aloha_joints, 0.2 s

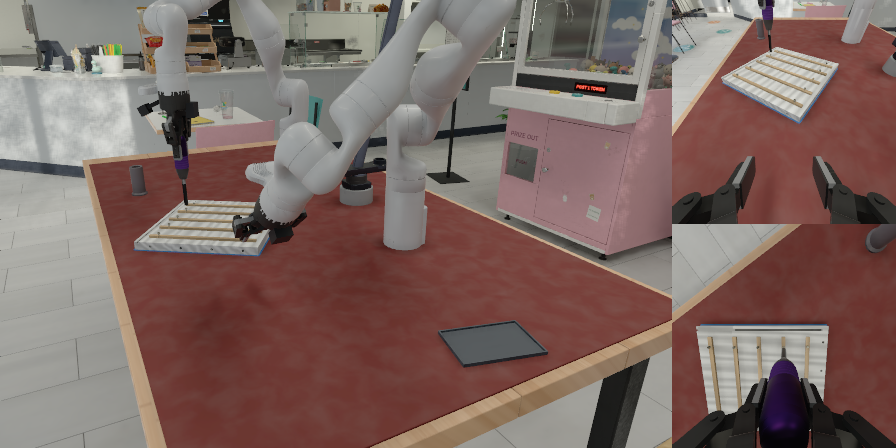R joints 34 31 5 85 -3 64 -62, 487 -69 196, 0 1 -100, -55 -83 0, 35. L joints -66 57 -47 101 -7 60 121, 434 380 119, 0 -77 -64, -100 0 0, 60. Camera 730 1251 489, -44 -82 -36, -88 47 0
[-1.150, 0.992, -0.822, 1.757, -0.115, 1.044, 2.104, 0.71, 0.593, 0.548, 0.084, 1.487, -0.058, 1.110, -1.083, 0.41]

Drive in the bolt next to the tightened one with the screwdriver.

[-1.150, 0.992, -0.822, 1.757, -0.115, 1.044, 2.104, 0.71, 0.586, 0.549, 0.083, 1.499, -0.060, 1.091, -1.075, 0.00]
